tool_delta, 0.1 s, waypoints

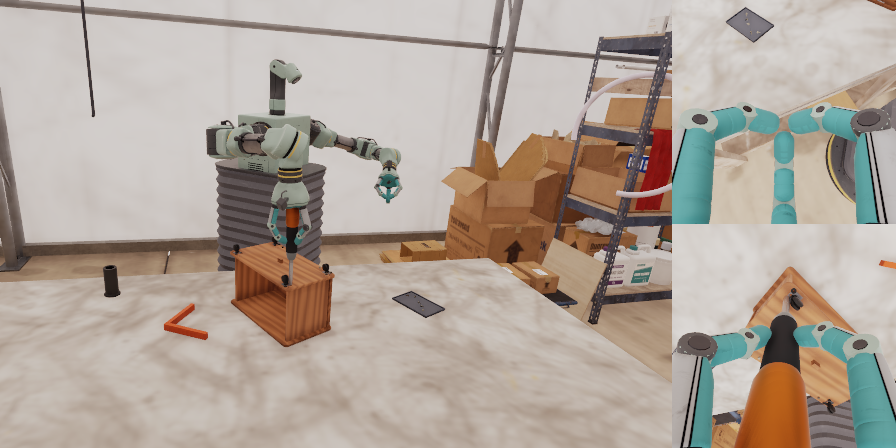R -88 401 1082, 5 100 0, -79 4 61, 22, tips 0 -21 144, 16 9 144, -15 10 144. L 241 470 1789, -7 59 -80, -92 -34 -17, 10, tips 0 13 133, 11 -7 133, -11 -6 132. Base. Camera 705, 2 31 95, 100 -6 0

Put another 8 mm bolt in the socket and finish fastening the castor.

R501500494501500500485t500526484i467482473m533481472 L502499504500499499499t500500500i499500500m500500500 B500500500
